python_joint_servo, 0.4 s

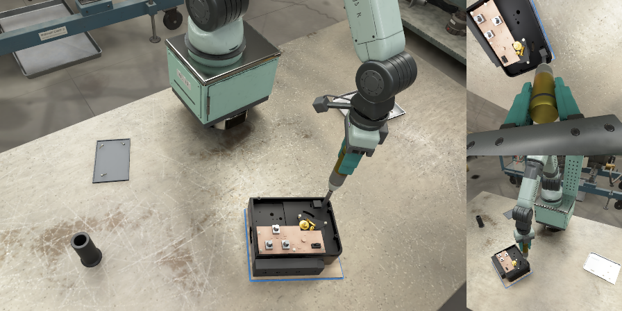R joints -10 29 -7 109 4 38 -44, 466 2 241, 7 -2 -100, -70 71 -6, 33. Camera 662 -489 829, -46 40 -80, 57 82 8
arm.servo_j([-0.175, 0.509, -0.123, 1.910, 0.063, 0.663, -0.761])
arm.gripper.move(0.033)

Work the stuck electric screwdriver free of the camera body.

arm.servo_j([-0.182, 0.508, -0.128, 1.914, 0.057, 0.658, -0.753])
arm.gripper.move(0.000)
